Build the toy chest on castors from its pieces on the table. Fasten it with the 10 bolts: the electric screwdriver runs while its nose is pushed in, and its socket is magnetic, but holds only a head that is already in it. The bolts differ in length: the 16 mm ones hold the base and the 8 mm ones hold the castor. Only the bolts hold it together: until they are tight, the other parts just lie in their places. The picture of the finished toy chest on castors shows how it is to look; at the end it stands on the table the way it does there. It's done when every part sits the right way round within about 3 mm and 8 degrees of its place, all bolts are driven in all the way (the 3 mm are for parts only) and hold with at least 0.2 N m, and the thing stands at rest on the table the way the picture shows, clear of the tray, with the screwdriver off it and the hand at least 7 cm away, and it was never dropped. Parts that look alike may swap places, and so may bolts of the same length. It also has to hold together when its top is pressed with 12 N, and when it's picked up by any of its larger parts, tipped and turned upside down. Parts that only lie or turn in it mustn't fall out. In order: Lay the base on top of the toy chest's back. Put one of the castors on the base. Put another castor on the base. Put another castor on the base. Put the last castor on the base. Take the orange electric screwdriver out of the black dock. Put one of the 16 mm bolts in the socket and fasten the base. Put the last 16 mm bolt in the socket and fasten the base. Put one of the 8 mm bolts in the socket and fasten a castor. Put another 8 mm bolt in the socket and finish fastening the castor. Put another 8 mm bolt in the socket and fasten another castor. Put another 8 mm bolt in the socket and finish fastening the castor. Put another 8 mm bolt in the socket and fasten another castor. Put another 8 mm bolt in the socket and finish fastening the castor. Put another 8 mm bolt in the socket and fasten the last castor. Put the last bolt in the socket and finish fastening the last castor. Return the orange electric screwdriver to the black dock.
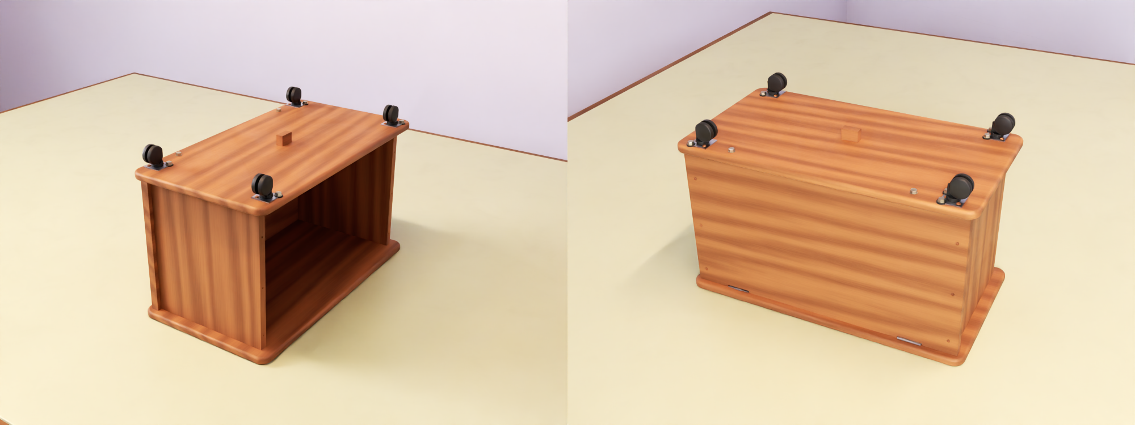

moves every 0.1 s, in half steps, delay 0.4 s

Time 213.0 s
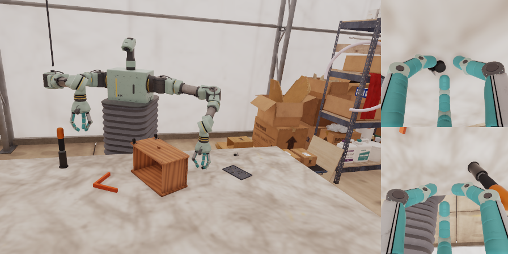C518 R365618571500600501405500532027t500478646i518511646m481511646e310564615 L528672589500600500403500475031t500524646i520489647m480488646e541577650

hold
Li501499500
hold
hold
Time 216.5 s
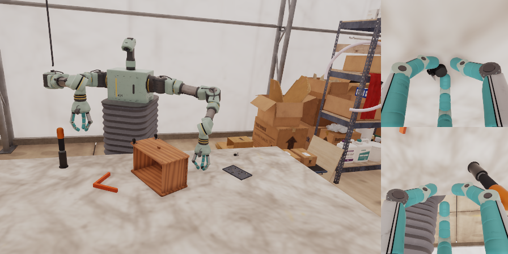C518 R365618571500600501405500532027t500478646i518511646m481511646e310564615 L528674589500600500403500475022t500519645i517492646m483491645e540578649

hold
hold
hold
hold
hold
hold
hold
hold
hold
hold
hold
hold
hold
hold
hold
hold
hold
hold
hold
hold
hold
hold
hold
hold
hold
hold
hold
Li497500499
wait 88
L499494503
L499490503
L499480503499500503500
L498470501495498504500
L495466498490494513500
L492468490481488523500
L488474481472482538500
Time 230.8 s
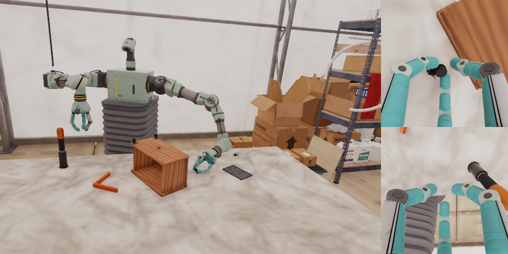C518 R365618571500600501405500532027t500478646i518511646m481511646e310565615 L520668572431541440469409473022t500519645i517491646m483492645e539590650

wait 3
L497500503
L497504503
L497508503
L499510503
L500508504
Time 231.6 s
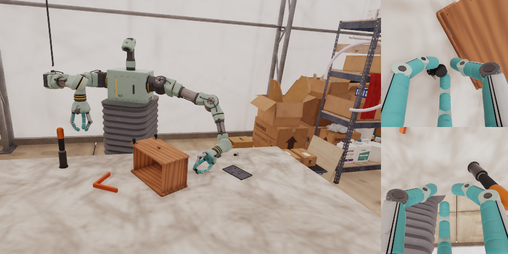C518 R365618571500600501405500532027t500478646i518511646m481511646e310565615 L520668572431541440469409474022t500519645i517491646m483492645e539591650

L500504504
L502502506
L503500507
L506500508
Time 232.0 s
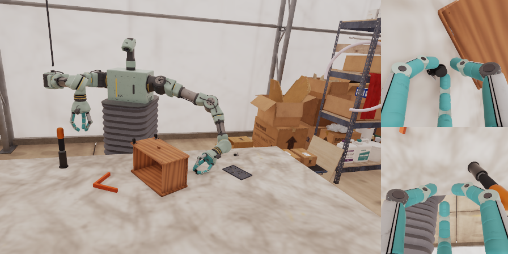C518 R365618571500600501405500532027t500478646i518511646m481511646e310565615 L520670572431541440469409474022t500519645i517491646m483492645e539592649

L506500508
L506500508
L506500508
L506500508
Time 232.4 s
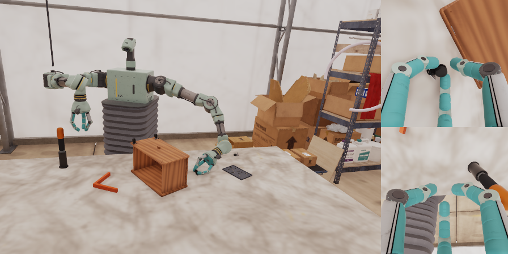C518 R365618571500600501405500532027t500478646i518511646m481511646e310565615 L520671573431540440469409474022t500519645i517491645m483492645e538593649

hold
hold
hold
hold
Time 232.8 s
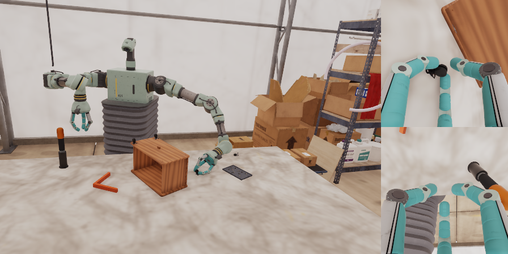C518 R365618571500600501405500532027t500478646i518511646m481511646e310565615 L521671574431541440469409474022t500519645i517491645m483491645e538593649

hold
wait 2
Le501526523
hold
hold
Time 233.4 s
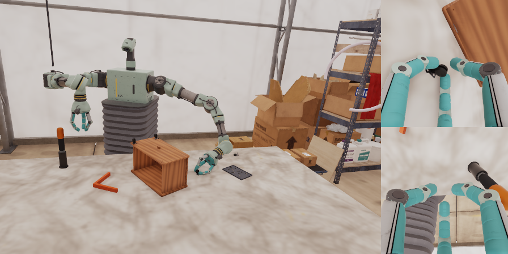C518 R365618571500600501405500532027t500478646i518511646m481511646e310565615 L522672574431541440469409474022t500519645i517491646m483491645e538594649

hold
hold
hold
hold
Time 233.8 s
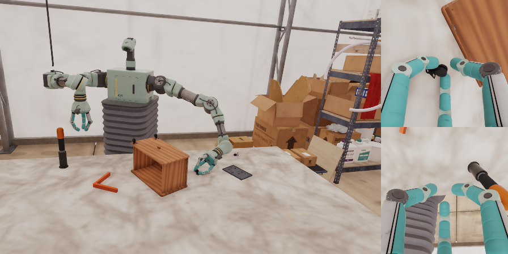C518 R365618571500600501405500532027t500478646i518511646m481511646e310564615 L521671574431540440469408474022t500519645i517491645m483492645e538595650

hold
L499496503
hold
hold
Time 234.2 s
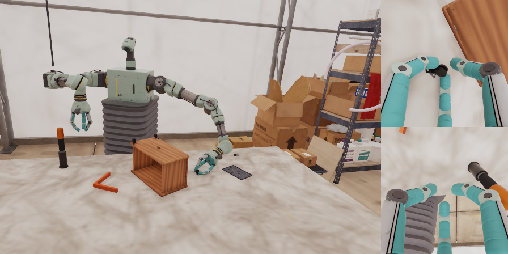C518 R365618571500600501405500532027t500478646i518511646m481511646e310564615 L522672574431541440469409474022t500519645i517491645m483492645e538596653

hold
hold
hold
hold
hold
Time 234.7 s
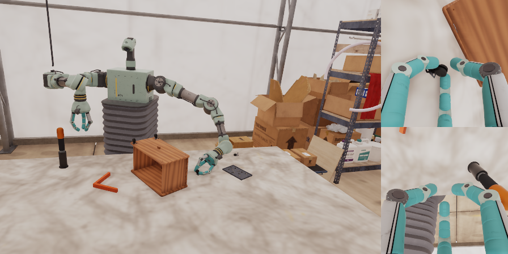C518 R365618571500600501405500532027t500478646i518511646m481511646e310564615 L522672574431541440469409474022t500519645i517491645m483492645e539596653

hold
hold
hold
hold
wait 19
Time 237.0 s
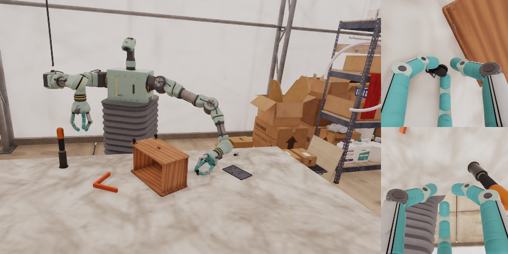C518 R365618571500600501405500532027t500478646i518511646m481511646e310564615 L522672574431541440469409474022t500519645i517491645m483492645e539596653

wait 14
Lt500501500i498500499m502500500
Lt500504501i502498500m498498501
Lt500509501i507495501m493495501
Lt500509501i508494501m492494501
hold
Lm497497501
L498498505
Lt500502500i504497500m496497500
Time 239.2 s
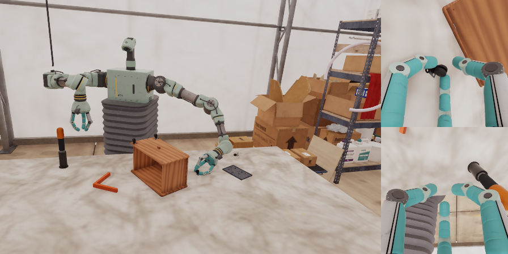C518 R365618571500600501405500532027t500478646i518511646m481511646e310564615 L522672574431541440469409474032t500525646i521489646m479489646e539596653

L502494506m496496500
L508488508i504496501m495496500
L512476512m496496501
L514464514
L510450513504500498500i499500500m500500501
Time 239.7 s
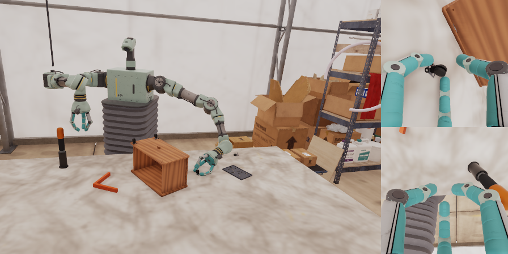C518 R365618571500600501405500532027t500478646i518511646m481511646e310564615 L522671574431540440469409474042t500530646i525486646m475487646e539596653

L506442508509498496500t500499500i497502500m503502500
L498446505526494489500t500498500i496503499m504503499
L492458501541490483500t500496499i494504498m506504498
L488472498553486476500t500495499i494504498m506503498
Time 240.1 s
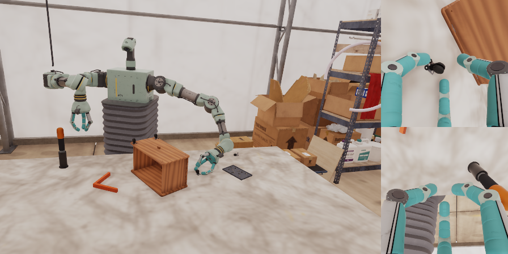C518 R365618571500600501405500532027t500478646i518511646m481511646e310564615 L524669576431541440469409473049t500530646i529483647m471483647e540594654

L488484496556482472500t500495499m505503499
L489490494557478470500
L491492493554474469500t500497500i498501500m502502500
L491494493554472469500i497501500m502501500
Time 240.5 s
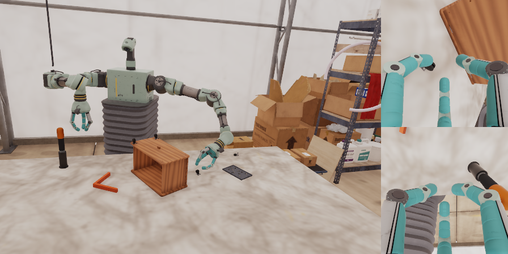C518 R365618571500600501405500532027t500478646i518511646m481511646e310564615 L524662576435552444466415461040t500528646i524486646m476486646e542584657

L491496493553472467500t500498500i498501500
L491498493554468462500t500498500i497502500m502501500
L491500493556466457500t500498500
L490500491555460451500t500498500m502501500
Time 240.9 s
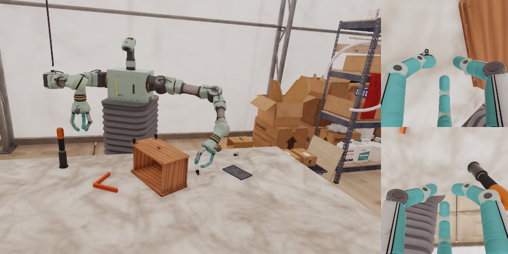C518 R365618571500600501405500532027t500478646i518511646m481511646e310564615 L522662576449575458460436434031t500523645i520488645m480489645e544578659

L491500489556458446500t500498500i498501500
L491498489546460450500t500497499i498501499m503501499
L492498492537468459500t500502501i502499501m499499501
L497498497524478470500
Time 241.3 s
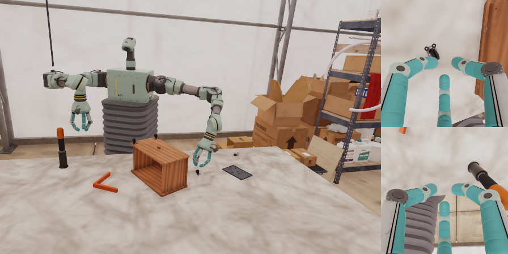C518 R365618571500600501405500532027t500478646i518511646m481511646e310564615 L521662575469592476462465414026t500521645i517490645m482489645e543579656

Li503498502
hold
L499496503
hold
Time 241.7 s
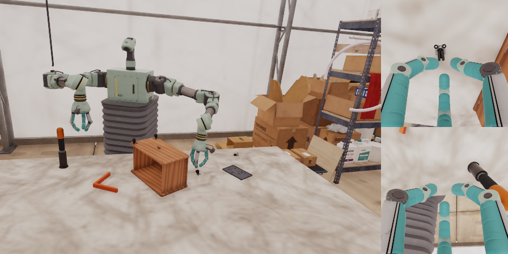C518 R365618571500600501405500532027t500478646i518511646m481511646e310564615 L520663574495600496475494403024t500520646i517490645m483490645e538583644

hold
hold
hold
hold
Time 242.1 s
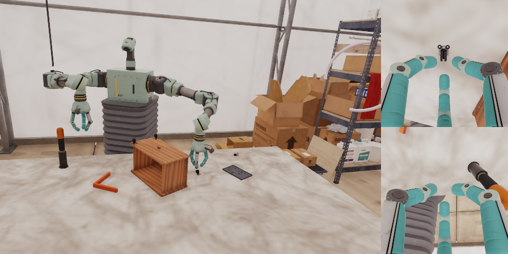C518 R365618571500600501405500532027t500478646i518511646m481511646e310564615 L521663574500600500478500402028t500522646i519489647m482489646e536584641

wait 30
L497500503
L497506503
L498516505
L500528504500502500500
L500534506
L500536504
L500532504498502501500
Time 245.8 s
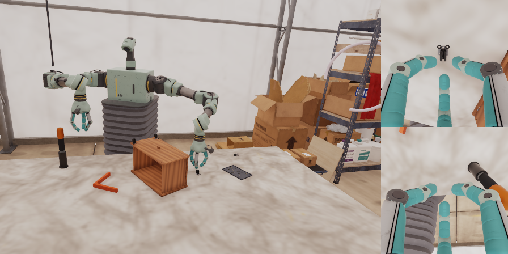C518 R365618571500600501405500532027t500478646i518511646m481511646e310564615 L520664574500600500478500402028t500522646i519489647m482489646e536585641

L499526503
L499518503
L499512503
hold
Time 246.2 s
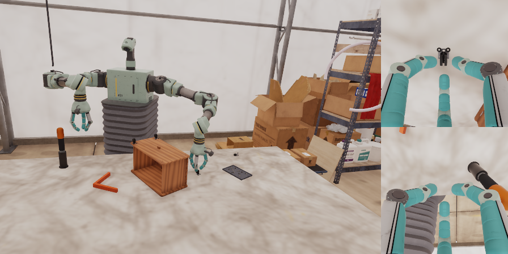C518 R365618571500600501405500532027t500478646i518511646m481511646e310564615 L520668574500600500478500403028t500522646i519489647m482489646e536586640

L499502503
hold
hold
hold
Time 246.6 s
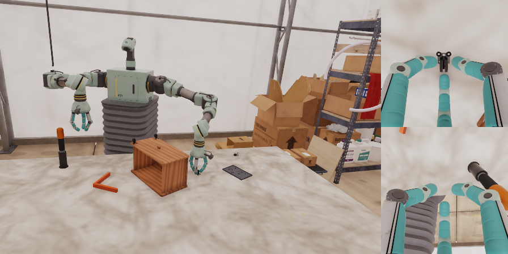C518 R365618571500600501405500532027t500478646i518511646m481511646e310564615 L521672574500600499477499403028t500522646i519489647m482489646e535588640

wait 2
Lt500498500i498501500m501501500
Lt500498499i497502498m502502499
Lt500494498i492505497m507504497
Lt500494498i492505497m508505497
Lt500497499i495503498m504502498
Lt500497499i496502498m503502499
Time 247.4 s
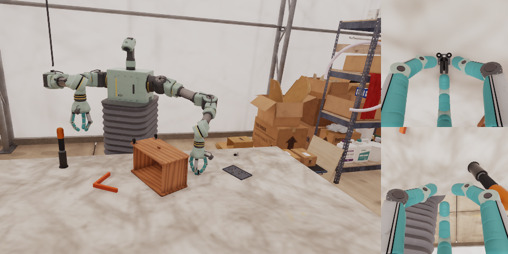C518 R365618571500600501405500532027t500478646i518511646m481511646e310564615 L521673574500600499477499403027t500521646i519489647m482489646e535588640

hold
Lt500497499i497502499m503502499
hold
hold
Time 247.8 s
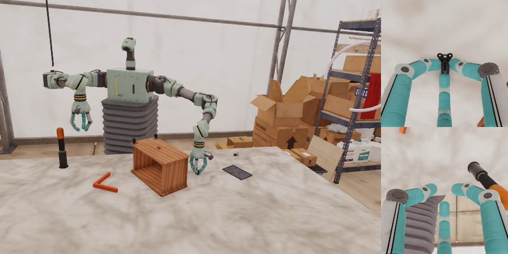C518 R365618571500600501405500532027t500478646i518511646m481511646e310564615 L521673574500600499477499403014t500516645i512493644m488493644e535588640

Lt500497499i497502499
hold
hold
Li496503498m503502499
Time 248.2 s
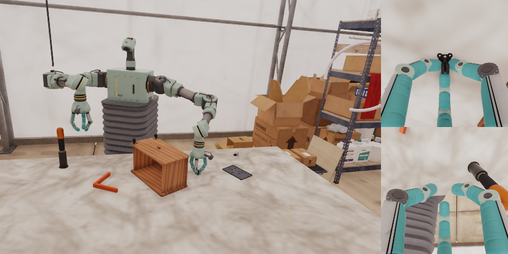C518 R365618571500600501405500532027t500478646i518511646m481511646e310564615 L521673574500600499477499403012t500515645i512493644m488493644e535588640

hold
Lt500497499
hold
Lm504501499
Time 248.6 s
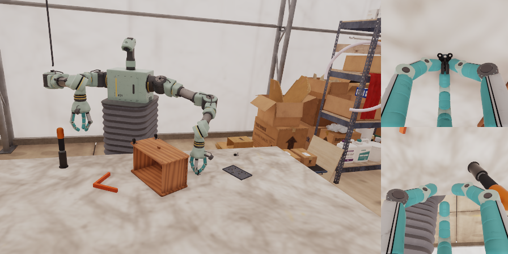C518 R365618571500600501405500532027t500478646i518511646m481511646e310564615 L521673574500600499477499403012t500515645i512493644m488493644e535588640

hold
hold
Lm503502498
hold
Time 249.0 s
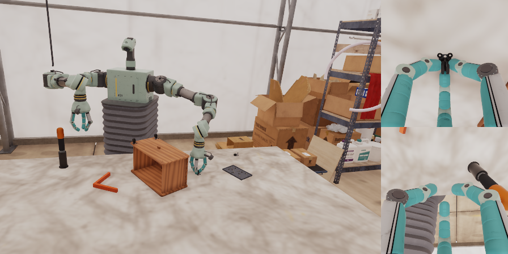C518 R365618571500600501405500532027t500478646i518511646m481511646e310564615 L521673574500600499477499403012t500515645i511493644m488494644e535588640

hold
hold
L499492503
L499486503
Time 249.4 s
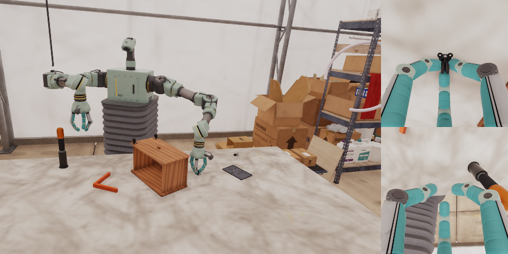C518 R365618571500600501405500532027t500478646i518511646m481511646e310564615 L521673574500600499477499403012t500515645i511494644m489493644e535588640

L499474503
L499460503
L499440503
L499420503
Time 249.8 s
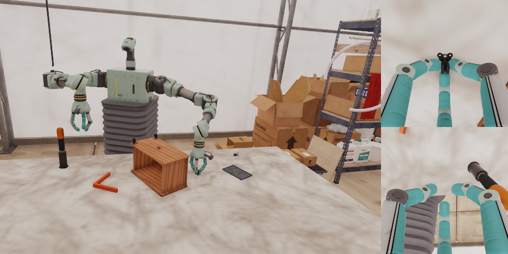C518 R365618571500600501405500532027t500478646i518511646m481511646e310564615 L521673574500600499477499403012t500515645i511494644m489493644e535588640

L500398504
L498382505
L497368503
L496362502
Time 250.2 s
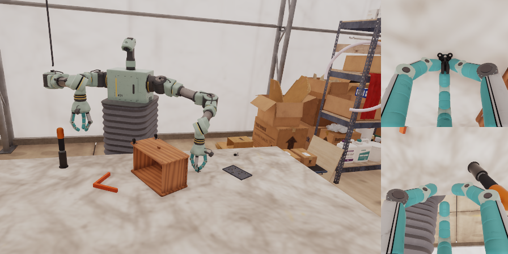C518 R365618571500600501405500532027t500478646i518511646m481511646e310564615 L521667574500600499477499403012t500515645i511494644m489493644e536586641

L493364494
L486370486
L474386470502504499500
L463402453502506499500
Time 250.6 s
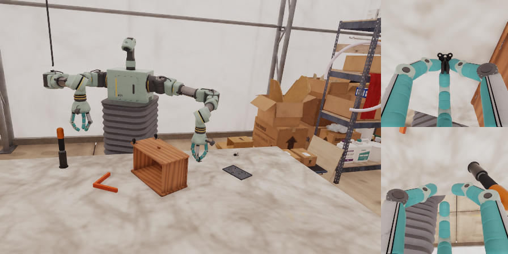C518 R365618571500600501405500532027t500478646i518511646m481511646e310564615 L521650575500600499477499403012t500515645i511494644m489493644e538581643

L450422432502508499500
L437438411500510500500i497503498
L432450399500510500500
L431456392500510500500
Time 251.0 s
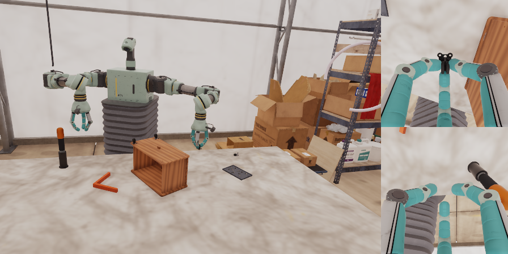C518 R365618571500600501405500532027t500478646i518511646m481511646e310564615 L519632572500600499476499403012t500515645i511494644m489494644e538576642

L434464400500510500500
L441472410
L453488433499508498500t500496499
L467502453
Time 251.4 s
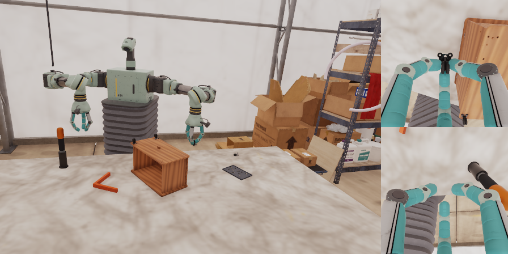C518 R365618571500600501405500532027t500478646i518511646m481511646e310564615 L510623559500600500472500404012t500515645i512494644m489494644e530574629

L480512474497504499500
L491516489
L495512498
L498506501m502502499
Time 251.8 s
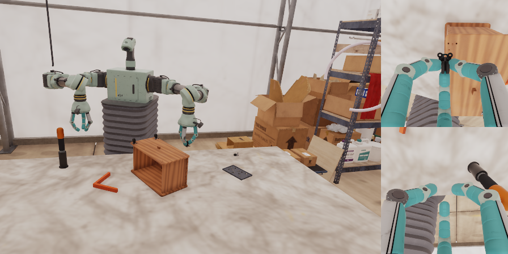C518 R365618571500600501405500532027t500478646i518511646m481511646e310564615 L502619545500600500467500405012t500515645i512494644m489494644e518571615

hold
hold
hold
hold
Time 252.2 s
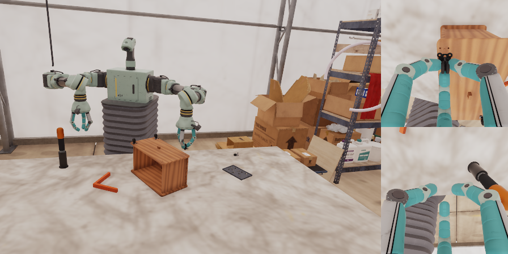C518 R365618571500600501405500532027t500478646i518511646m481511646e310564615 L501622542500600500466500406012t500515645i512494644m489494644e515572612

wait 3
Lt500496498m503501499
hold
hold
L498500505t500497498i496502498
L498504505
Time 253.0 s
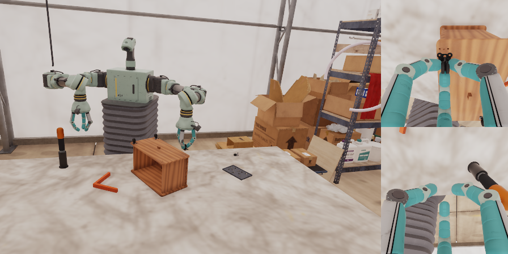C518 R365618571500600501405500532027t500478646i518511646m481511646e310564615 L501622542500600499466499406012t500515645i512494644m489494644e515572612

L498512505t500497499
L499520507500502500500
L499524507
L499526507
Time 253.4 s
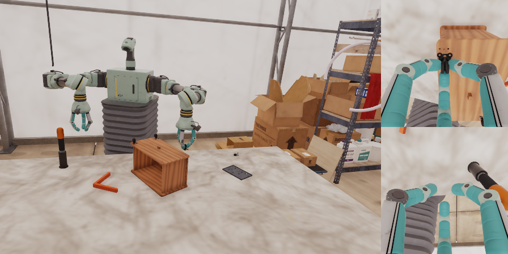C518 R365618571500600501405500532027t500478646i518511646m481511646e310564615 L501622542500600499466499406012t500515645i512493644m489493644e515572612

L498522505
L499516503
L499508503
L499504503
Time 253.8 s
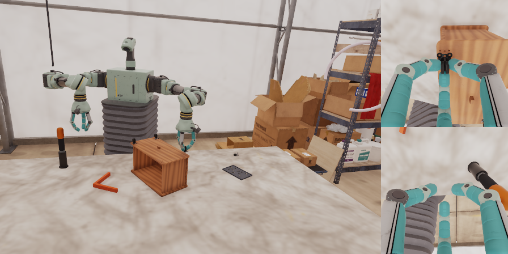C518 R365618571500600501405500532027t500478646i518511646m481511646e310564615 L501625543500600499466499406012t500515645i511493644m489493644e515574612

L497502503
hold
L497500503
L497500503
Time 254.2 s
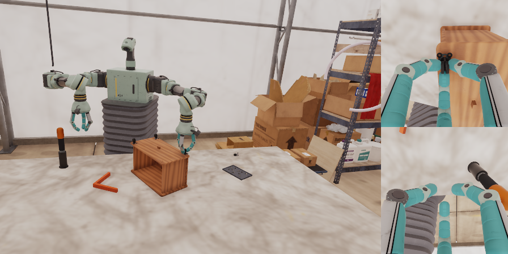C518 R365618571500600501405500532027t500478646i518511646m481511646e310564615 L501628543500600499465499406012t500515645i511493644m489493644e516575612

hold
L499500503
hold
hold
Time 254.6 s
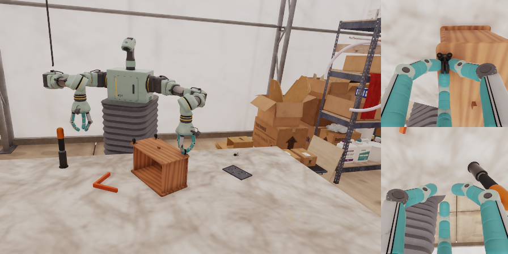C518 R365618571500600501405500532027t500478646i518511646m481511646e310564615 L501629543500600499465499406012t500515645i511493644m489493644e516576612

hold
hold
hold
hold
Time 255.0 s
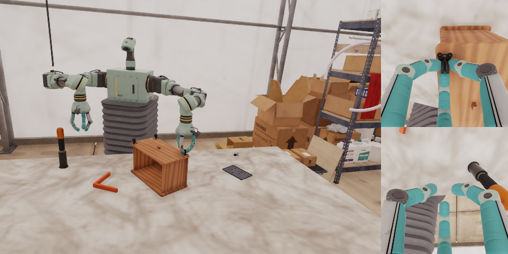C518 R365618571500600501405500532027t500478646i518511646m481511646e310564615 L501629543500600499465499406012t500515645i511493644m489493644e516576612

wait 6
Lt500499499i498501499m501501499
Lt500501500i501500500m499500500
Lt500502500i502499500m498499500
Lt500501500i501500500m500499500
L498494505t500502500i501499500m498499500
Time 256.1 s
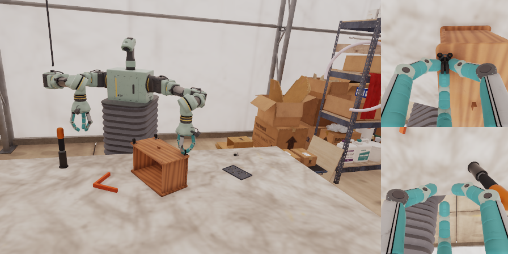C518 R365618571500600501405500532027t500478646i518511646m481511646e310564615 L501629543500600499465499406011t500515645i511493644m489493644e516576612

L498486505t500504500i504498501m496498501
L498472505t500504501i505497502m495497502
L498458505t500503501i505497502m495497502
L497454503t500502501
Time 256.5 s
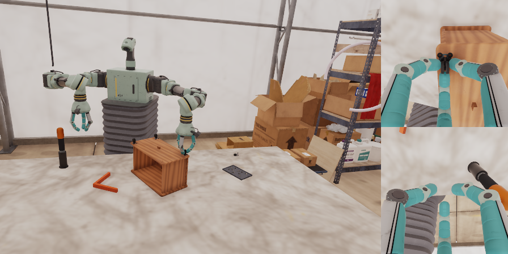C518 R365618571500600501405500532027t500478646i518511646m481511646e310564615 L501630543500600500465500406015t500516645i513493644m488493644e516576612

L497458503
L499470503
hold
L499490503
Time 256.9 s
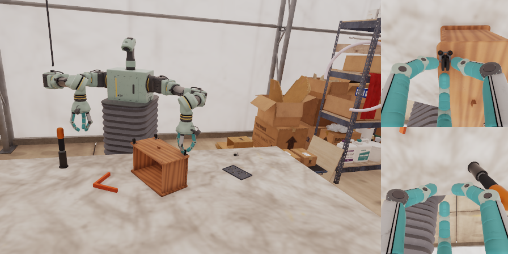C518 R365618571500600501405500532027t500478646i518511646m481511646e310564615 L501627543500600499465499406024t500520646i517490646m483490646e516575613

hold
hold
hold
hold
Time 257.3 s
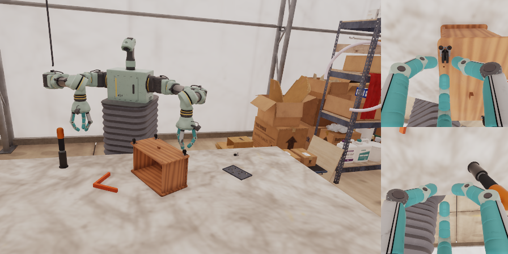C518 R365618571500600501405500532027t500478646i518511646m481511646e310564615 L501622543500600499465499406027t500521646i518489646m482489646e516572612

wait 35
L497490503
L497482503
L496470502
L496462502
L498460501
L499462503
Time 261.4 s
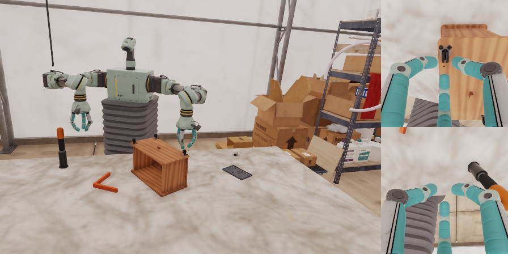C518 R365618571500600501405500532027t500478646i518511646m481511646e310564615 L501622543500600500465500406027t500521646i518489646m482489646e516572612

L499472503
L499482503
hold
hold
